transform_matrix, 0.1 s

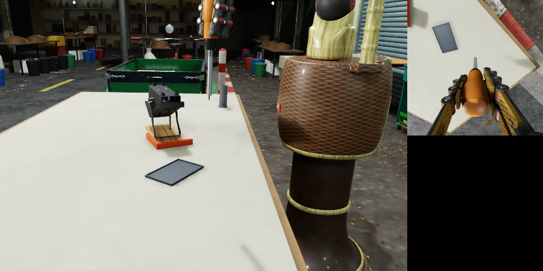R 463 563 398, 11 10 -99, -72 70 -1, 34. Base. Camera 454 1289 400, 3 -95 -31, -100 -3 1
matrix: -0.688 -0.717 0.115 0.463 -0.710 0.697 0.097 0.563 -0.149 -0.015 -0.989 0.398; gripper: 0.034
base: 0.000 0.000 0.000

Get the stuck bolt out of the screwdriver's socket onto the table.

matrix: -0.681 -0.723 0.121 0.461 -0.715 0.691 0.106 0.566 -0.160 -0.014 -0.987 0.399; gripper: 0.018
base: 0.000 0.000 -0.001
